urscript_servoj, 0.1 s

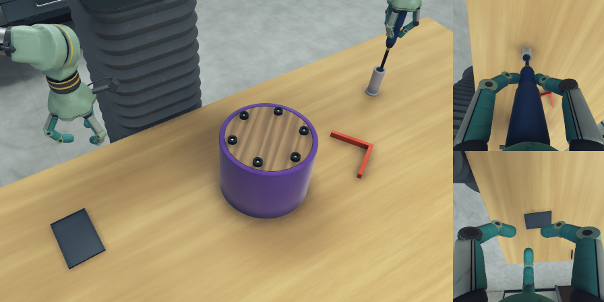R joints 97 57 -105 118 -120 97 -114, 429 -286 288, 0 -1 -100, 82 -58 0, 44, tips 0 -30 133, 26 15 133, -26 15 132. L joints 90 70 -105 53 -107 91 -1, 447 670 246, 2 1 -100, 71 70 2, 22, tips 0 19 147, 19 -12 147, -13 -7 146. Torso joints 483. Base. Camera 1130 -340 973, -56 34 -76, 51 86 0
servoj([1.7009, 1.0019, -1.8239, 2.0594, -2.0962, 1.6931, -1.9930]) # right
rq_move(176) # right
set_thumb([0.000, -0.030, 0.133]) # right
set_index([0.026, 0.015, 0.133]) # right
set_middle([-0.026, 0.015, 0.132]) # right
servoj([1.5663, 1.2276, -1.8378, 0.9169, -1.8761, 1.5905, -0.0200]) # left
rq_move(216) # left
set_thumb([0.000, 0.019, 0.147]) # left
set_index([0.019, -0.012, 0.147]) # left
set_middle([-0.013, -0.007, 0.146]) # left
set_torso([0.483])
set_base([0.000, 0.000, 0.0000])

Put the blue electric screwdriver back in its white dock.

servoj([1.6937, 1.0019, -1.8253, 2.0589, -2.1003, 1.6866, -1.9895]) # right
servoj([1.5272, 1.2249, -1.8481, 0.9194, -1.8344, 1.5312, 0.0040]) # left
rq_move(243) # left
set_thumb([0.001, -0.007, 0.132]) # left
set_index([-0.011, 0.009, 0.124]) # left
set_middle([0.016, 0.008, 0.123]) # left
set_torso([0.486])
set_base([0.000, 0.000, 0.0001])
